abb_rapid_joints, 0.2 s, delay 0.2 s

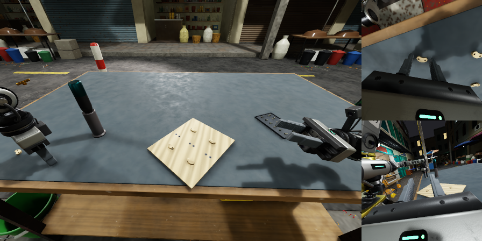R joints 56 75 -76 91 10 81 -112, 394 -248 141, -2 97 26, 100 2 0, 41. L joints 117 83 -122 104 -88 85 -9, 377 435 12, 0 0 -100, 49 87 0, 42. Torso joints 238. Base. Camera 127 4 365, 79 4 -61, 5 -100 0
T_ROB_R: MoveAbsJ [56.4,75.3,-76.2,91.1,10.5,80.8,-112.2], vmax, fine, tool0;
T_ROB_R: g_MoveTo 40.5;
T_ROB_L: MoveAbsJ [117.4,83.2,-122.0,104.3,-88.0,84.7,-9.4], vmax, fine, tool0;
T_ROB_L: g_MoveTo 42.1;
Set_torso [238.1];
Set_base [0.0,0.0,0.0];

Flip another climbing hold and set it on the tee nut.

T_ROB_L: g_MoveTo 8.0;
Set_base [-0.1,0.0,0.0];
